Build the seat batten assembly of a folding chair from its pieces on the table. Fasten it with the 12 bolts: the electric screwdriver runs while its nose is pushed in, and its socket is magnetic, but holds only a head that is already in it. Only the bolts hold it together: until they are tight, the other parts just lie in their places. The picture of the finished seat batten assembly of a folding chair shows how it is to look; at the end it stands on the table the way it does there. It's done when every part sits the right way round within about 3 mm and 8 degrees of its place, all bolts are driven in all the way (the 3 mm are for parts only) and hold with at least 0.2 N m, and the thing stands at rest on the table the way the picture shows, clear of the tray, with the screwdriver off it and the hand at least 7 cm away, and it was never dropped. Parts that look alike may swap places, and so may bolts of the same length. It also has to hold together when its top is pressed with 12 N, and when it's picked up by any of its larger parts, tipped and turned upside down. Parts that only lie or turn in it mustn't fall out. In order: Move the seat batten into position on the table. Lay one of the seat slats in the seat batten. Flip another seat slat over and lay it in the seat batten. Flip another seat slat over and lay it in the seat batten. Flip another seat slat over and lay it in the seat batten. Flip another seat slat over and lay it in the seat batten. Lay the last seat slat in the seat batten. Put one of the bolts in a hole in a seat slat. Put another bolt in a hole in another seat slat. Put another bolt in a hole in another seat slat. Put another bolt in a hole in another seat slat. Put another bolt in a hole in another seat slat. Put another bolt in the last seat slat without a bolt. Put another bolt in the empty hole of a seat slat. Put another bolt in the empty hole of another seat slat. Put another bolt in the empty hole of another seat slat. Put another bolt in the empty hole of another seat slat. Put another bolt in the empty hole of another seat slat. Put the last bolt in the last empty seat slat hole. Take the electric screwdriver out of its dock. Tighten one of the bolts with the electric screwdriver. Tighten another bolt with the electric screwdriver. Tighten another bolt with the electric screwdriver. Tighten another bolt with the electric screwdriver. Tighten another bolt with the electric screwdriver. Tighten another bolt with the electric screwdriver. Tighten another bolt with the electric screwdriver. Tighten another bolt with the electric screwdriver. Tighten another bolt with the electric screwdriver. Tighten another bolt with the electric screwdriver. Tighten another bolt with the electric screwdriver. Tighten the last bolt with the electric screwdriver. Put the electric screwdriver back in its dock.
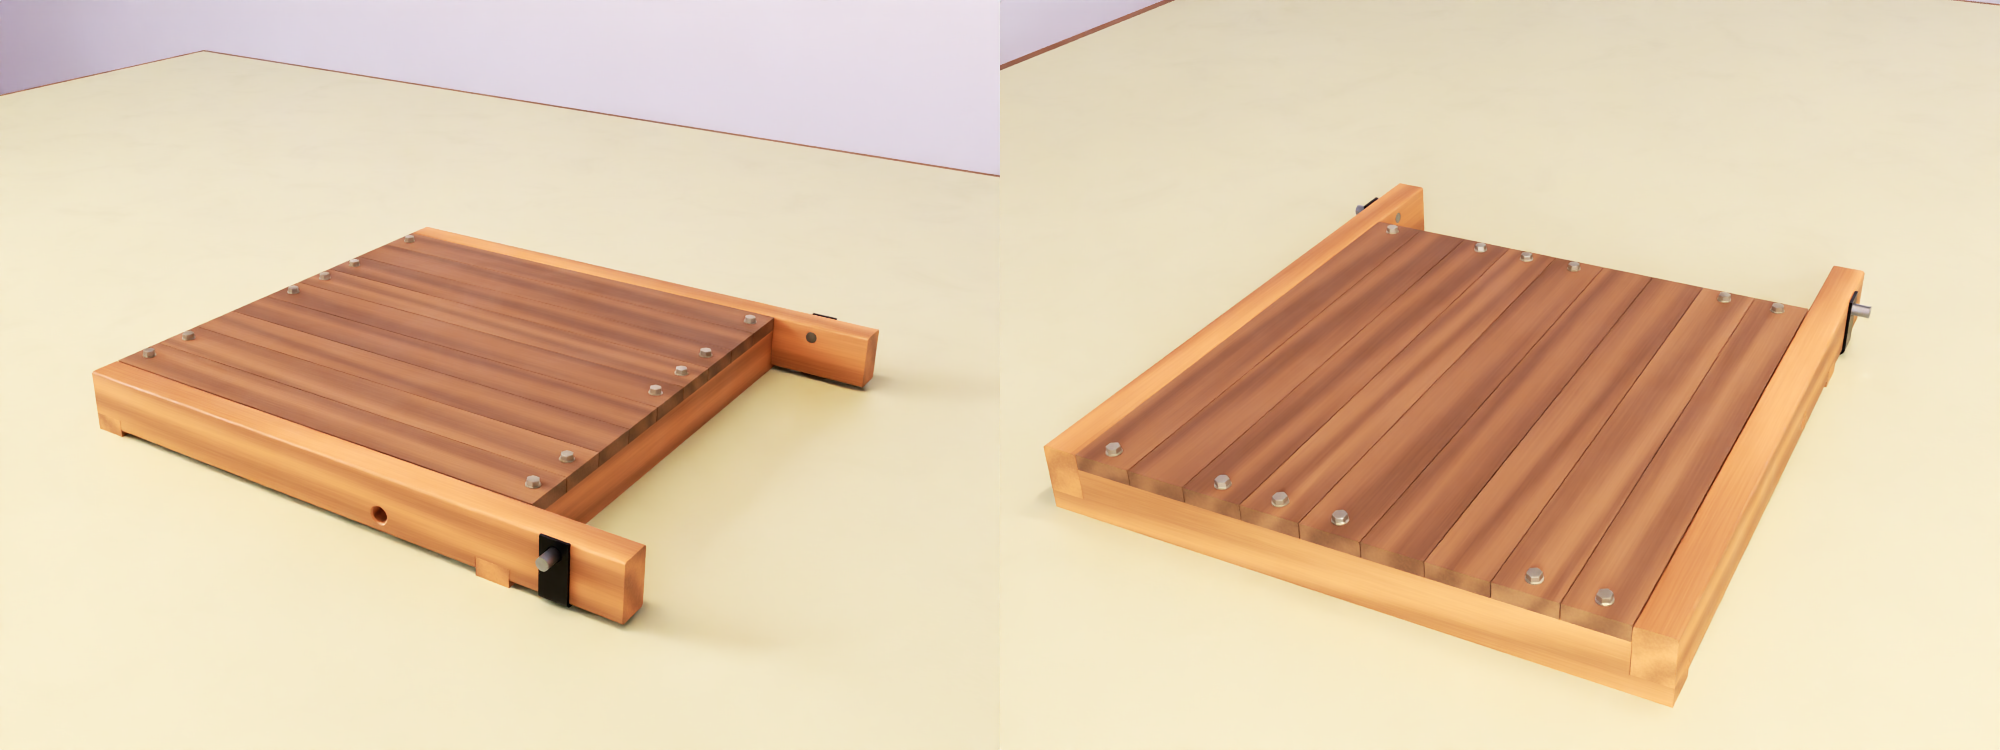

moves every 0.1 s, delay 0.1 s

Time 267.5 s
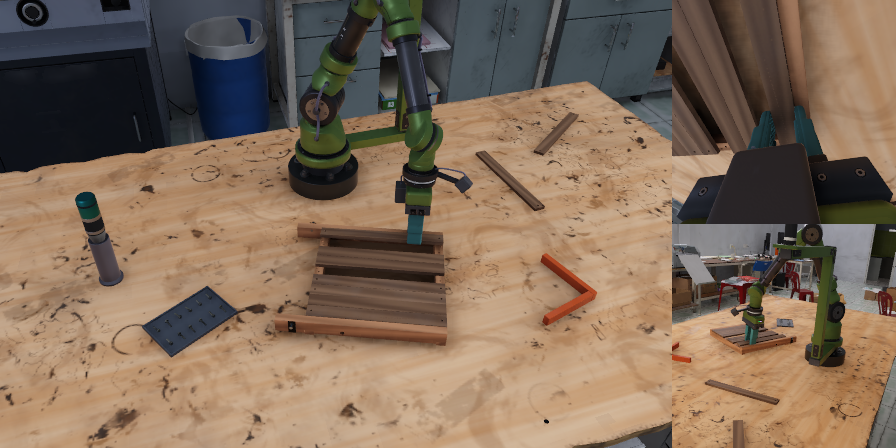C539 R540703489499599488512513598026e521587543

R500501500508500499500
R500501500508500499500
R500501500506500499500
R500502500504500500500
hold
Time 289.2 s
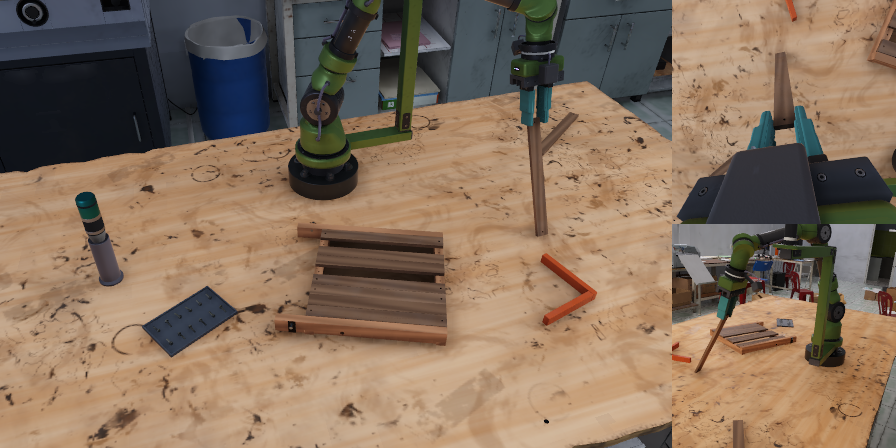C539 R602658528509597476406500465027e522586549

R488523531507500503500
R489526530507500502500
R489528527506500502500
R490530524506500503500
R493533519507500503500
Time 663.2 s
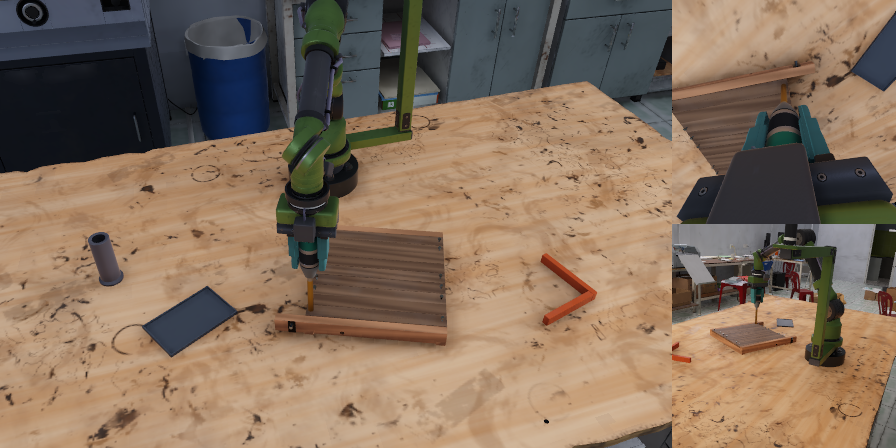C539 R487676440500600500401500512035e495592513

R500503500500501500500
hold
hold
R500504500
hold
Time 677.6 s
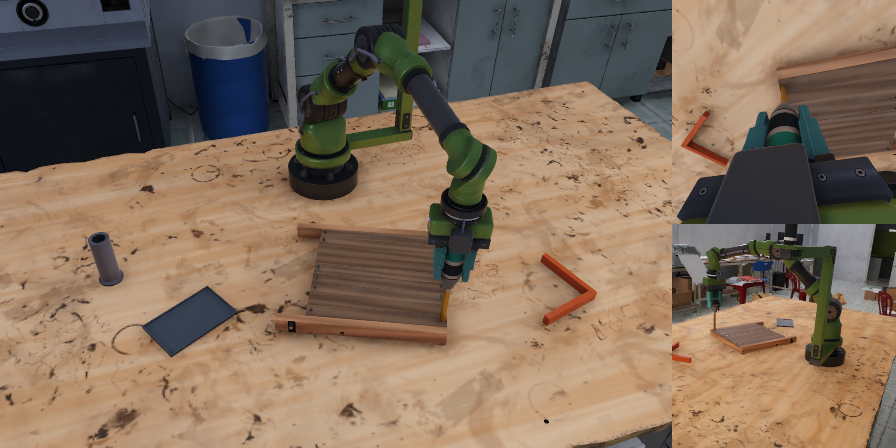C539 R546676433499600501401499512035e518605504

hold
hold
hold
hold
R500504500
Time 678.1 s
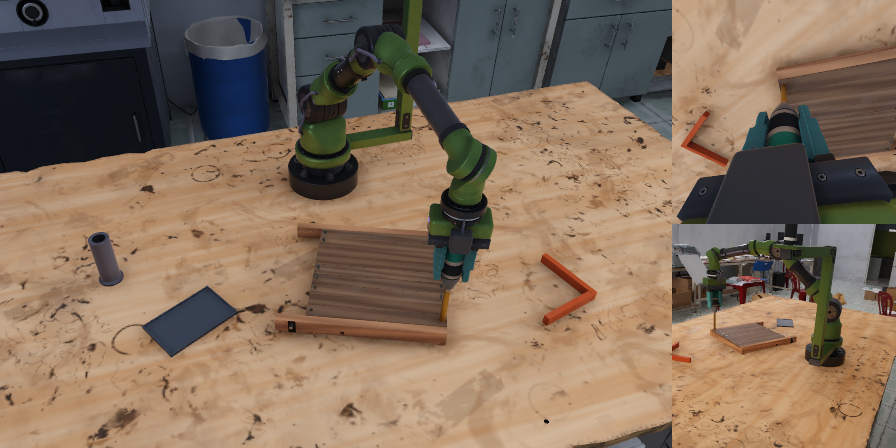C539 R546676433499600501401499512035e518605504

hold
R500504500
hold
hold
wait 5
R499504500500500499500
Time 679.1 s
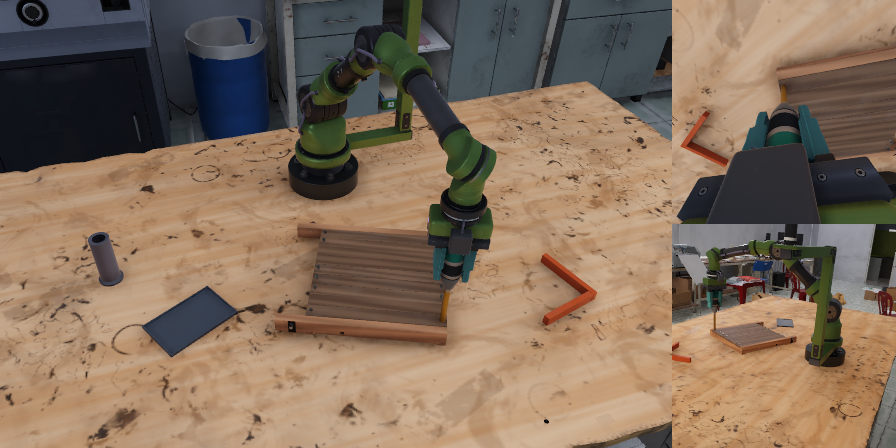C539 R546676433499600501401499512035e518605504

R494503501499500493500
R486502502498500486500
R483502502498500483500
R482504502498500482500
R483505502498500483500
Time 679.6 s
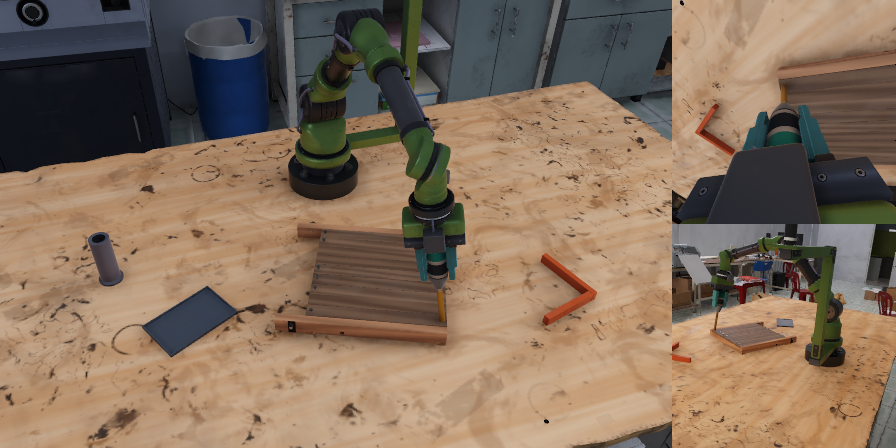C539 R541676434520598498403521511035e509600507

R484506502499500484500
R490503501499500489500
R496499501
R503494500500500503500
R507489500501500507500
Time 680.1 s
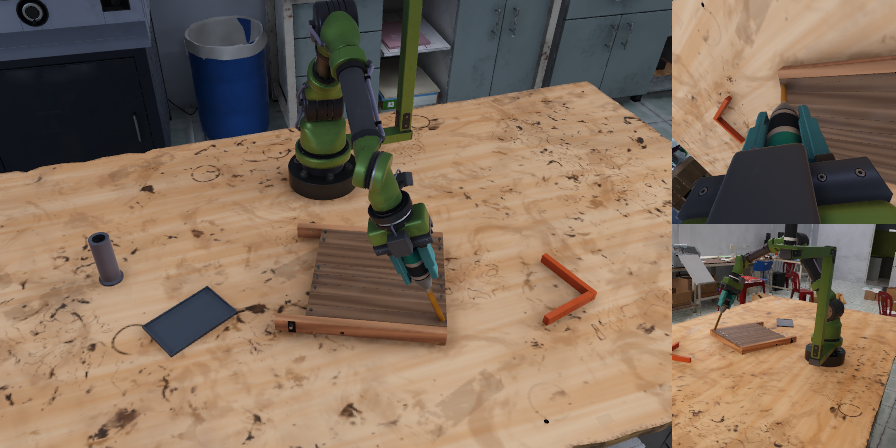C539 R535677435540592495409540511035e499596508

R511486499501500510500
R513486499502500513500
R513490504502500513500
R512495511501500511500
R514497519501500511500
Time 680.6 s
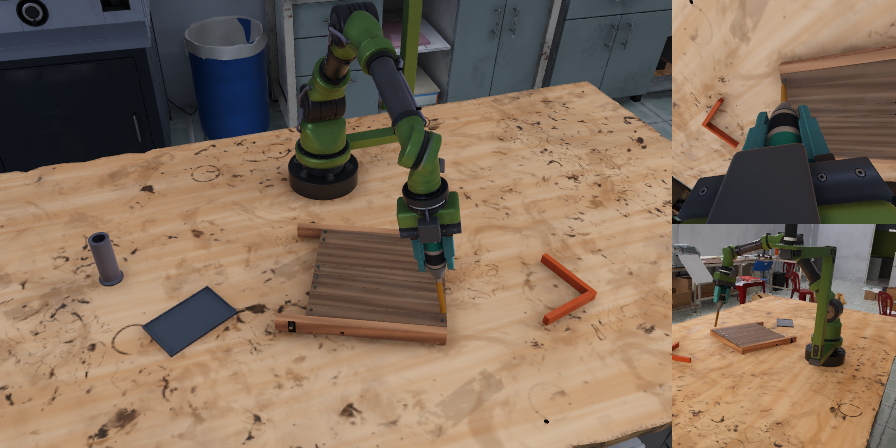C539 R540671435521598498403521511035e507597509

R516497525501500513500
R514497522501500511500
R510498514501500508500
R505499507
hold
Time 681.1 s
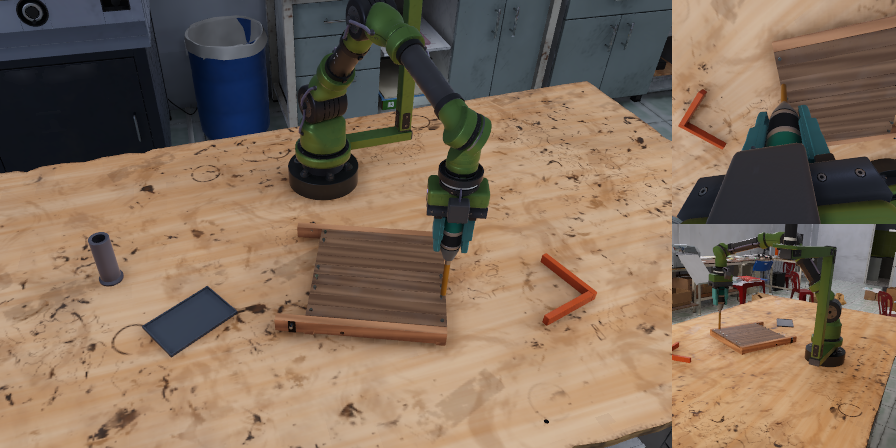C539 R548670445501600500401501512035e515596514

hold
R500499500
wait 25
R500500501
R499503503
R499505504
R500506503
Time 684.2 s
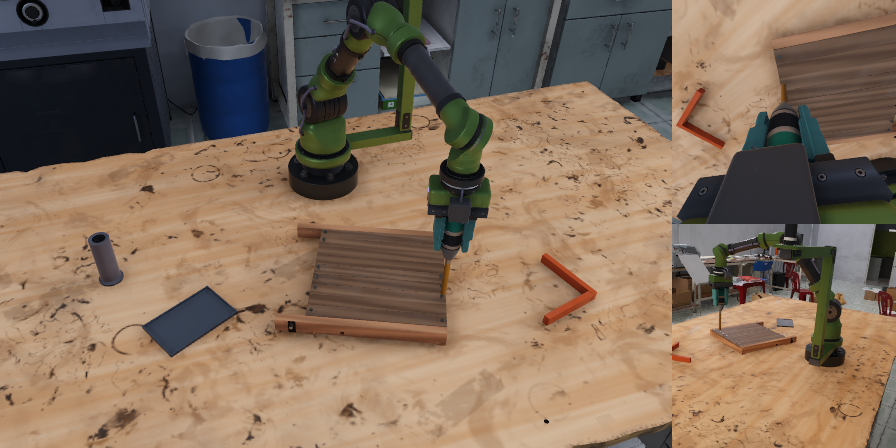C539 R548671446501600500401501512035e515596515

R500507501
R500507500
R500507500
R500507500
hold
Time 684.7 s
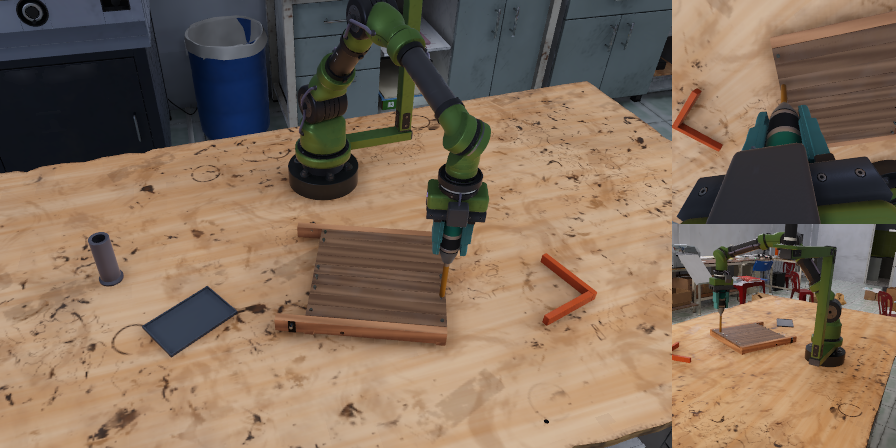C539 R548674447501600500401501512035e515596515

hold
hold
R500505500
hold
hold
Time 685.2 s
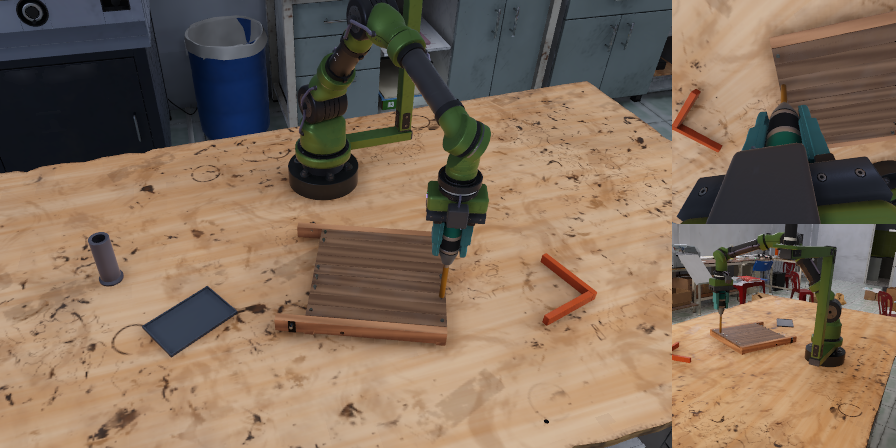C539 R548674447500600500401500512035e515596514

R500505500
hold
hold
hold
R500505501
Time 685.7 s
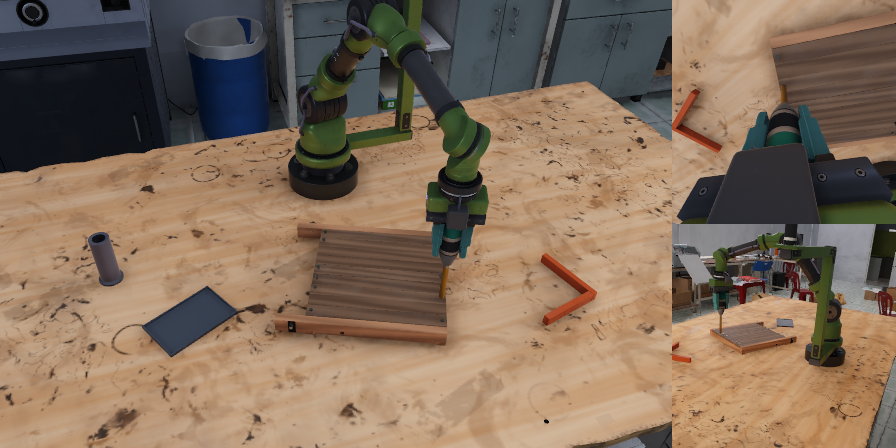C539 R548675447500600500401500512035e515596514

hold
hold
R500505500
hold
hold
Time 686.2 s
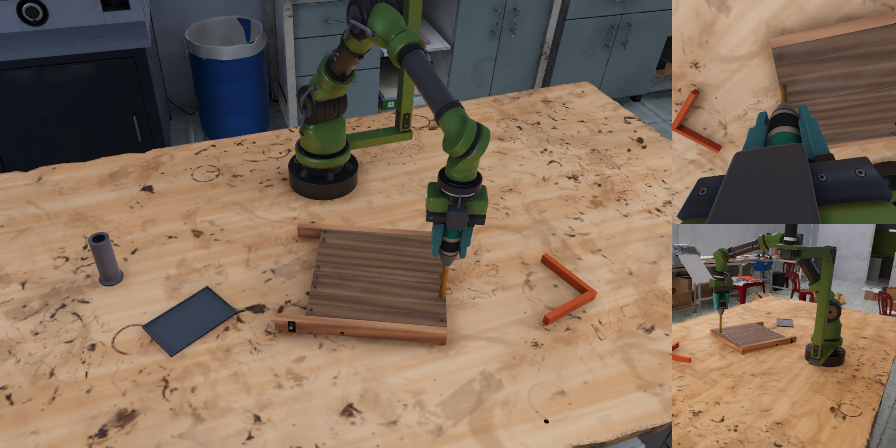C539 R548675447500600500401500512035e515596514

hold
R500505500
hold
hold
R500505500
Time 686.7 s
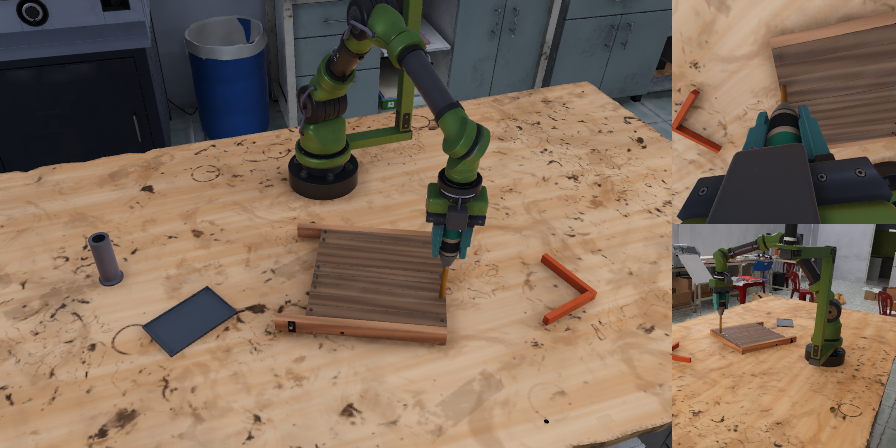C539 R548675447500600500401500512035e515596514

hold
hold
hold
R500505501
hold
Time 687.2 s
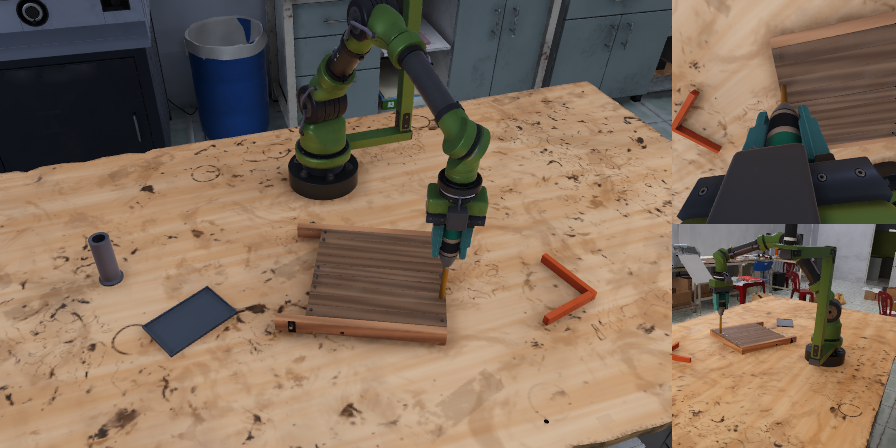C539 R548675447500600500401500512035e515596514

hold
hold
R500505500
hold
hold
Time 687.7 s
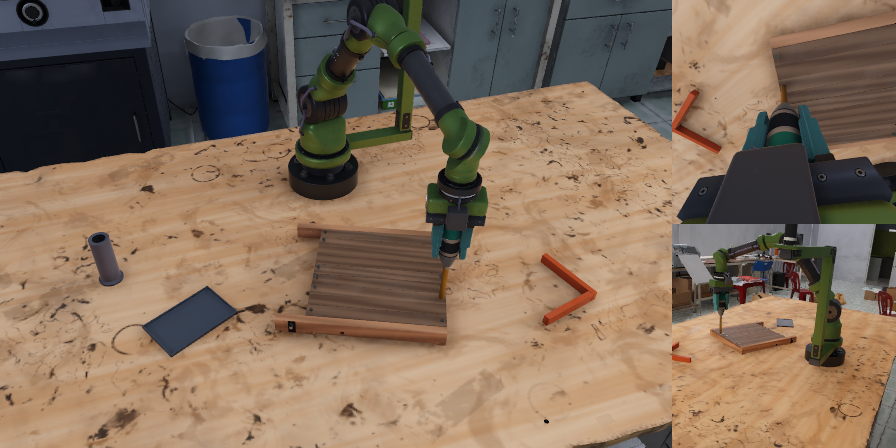C539 R548676447501600500401501512035e515596514

hold
R500505500
hold
hold
hold
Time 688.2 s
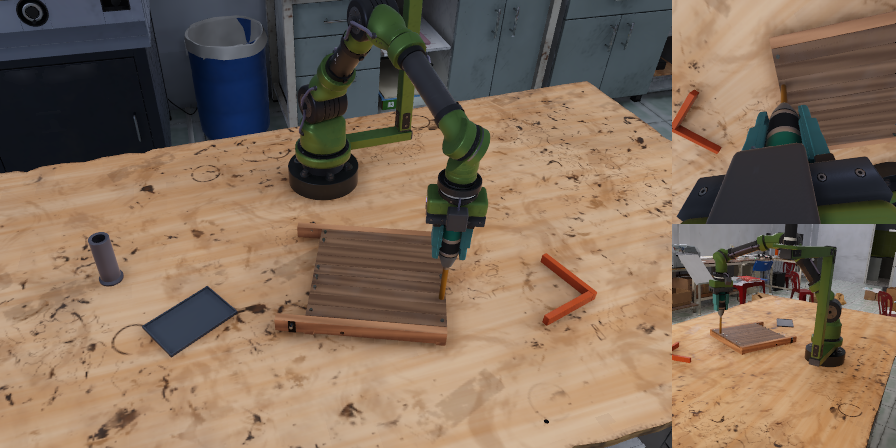C539 R548676447500600500401500512035e515596514

R500505501
hold
hold
hold
hold
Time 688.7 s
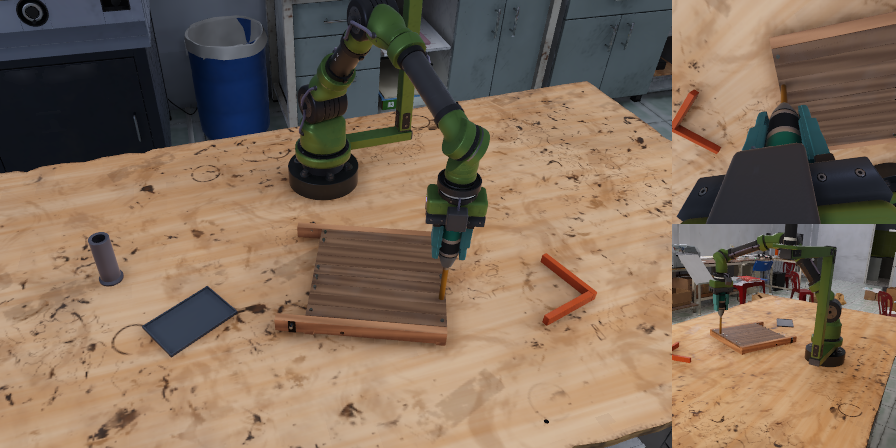C539 R548676447500600500401500511035e515596514

hold
R500505500
hold
hold
hold
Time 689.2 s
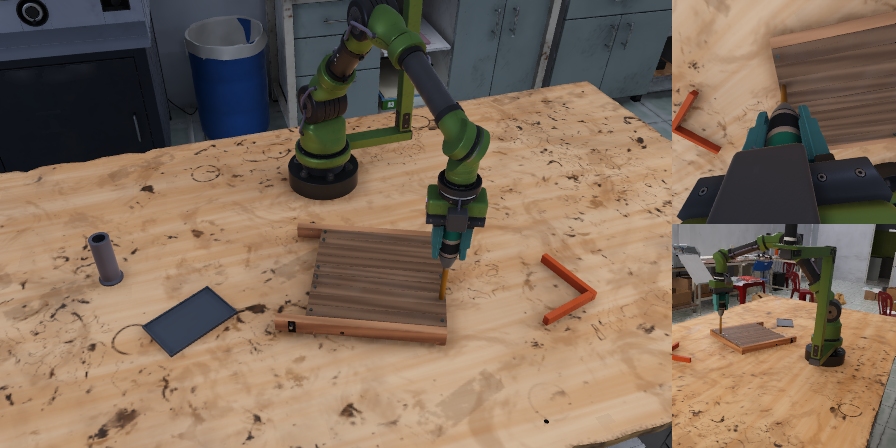C539 R548676447500600500401500512035e515596514

hold
hold
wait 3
R498504501500500498500
R491503501499500491500
R484502502499500484500
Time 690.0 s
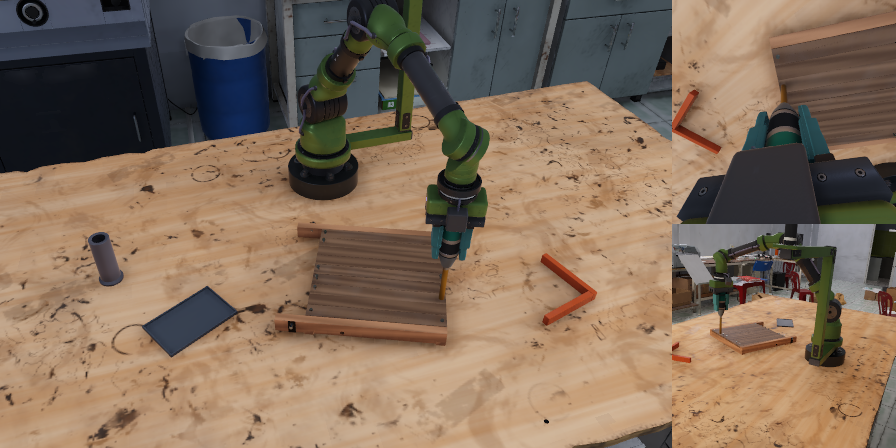C539 R547676447501600500401501511035e515596514

R482503502498500482500
R483506503498500483500
R483507503499500483500
R485506502499500485500
R492503502500500492500
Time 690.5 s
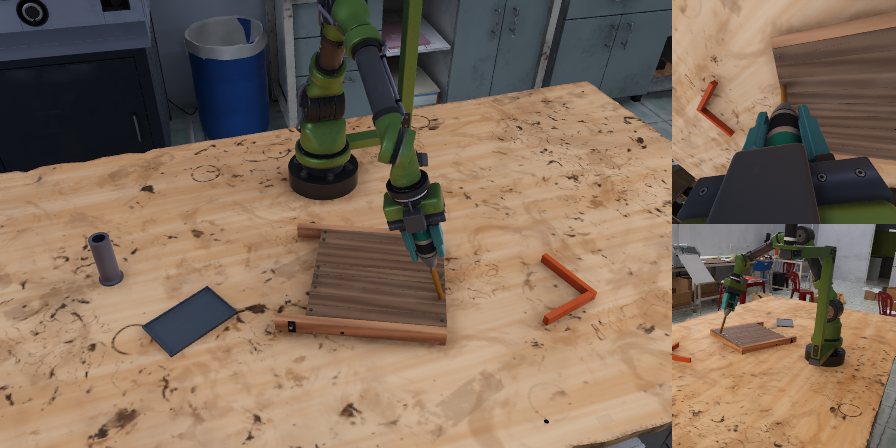C539 R538677448534594496407534511035e501590518

R499498501500500499500
R505493501501500505500
R508488500501500509500
R512486498502500512500
R509487498502500513500
